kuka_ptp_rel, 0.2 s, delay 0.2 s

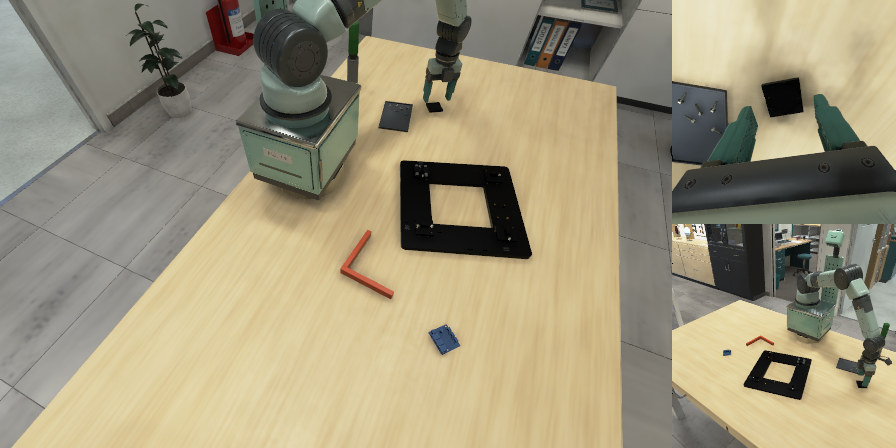R joints -58 62 8 86 -13 33 130, 244 459 47, 0 0 -100, 84 54 0, 66. Camera 394 -654 743, -26 55 -79, 91 42 -1

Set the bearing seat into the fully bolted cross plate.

PTP_REL {A1 -0.13, A2 1.00, A3 -0.19, A4 -0.46, A5 0.00, A6 -0.56, A7 -0.01}
